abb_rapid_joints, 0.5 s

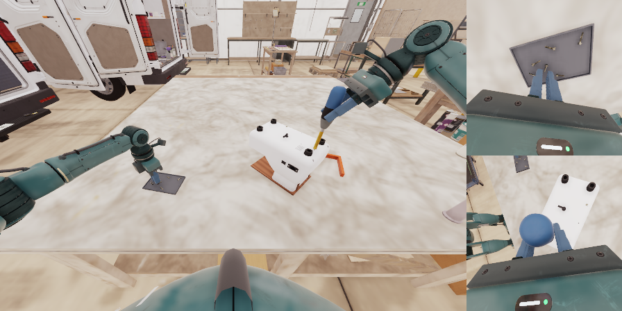R joints 86 53 -58 75 111 -95 -49, 537 -274 325, 13 60 -79, 98 -21 -1, 36. L joints 68 45 -75 73 75 -85 167, 542 319 34, 0 0 -100, -63 -77 0, 9. Torso joints 343. Base. Head 0 40. Camera 115 0 521, 77 0 -64, 0 -100 0
T_ROB_R: MoveAbsJ [86.2,53.0,-57.9,75.3,111.0,-95.1,-49.4], vmax, fine, tool0;
T_ROB_R: g_MoveTo 36.0;
T_ROB_L: MoveAbsJ [67.8,45.1,-74.8,73.0,75.5,-84.7,167.2], vmax, fine, tool0;
T_ROB_L: g_MoveTo 9.2;
Set_torso [343.1];
Set_base [0.0,0.0,0.0];
Set_head [0.1,40.0];

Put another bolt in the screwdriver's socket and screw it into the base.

T_ROB_R: MoveAbsJ [85.2,53.4,-57.8,75.8,110.9,-94.4,-49.7], vmax, fine, tool0;
T_ROB_R: g_MoveTo 26.2;
T_ROB_L: MoveAbsJ [67.8,45.1,-74.8,72.9,75.5,-84.8,167.2], vmax, fine, tool0;
T_ROB_L: g_MoveTo 19.2;
Set_base [0.0,-0.2,0.0];
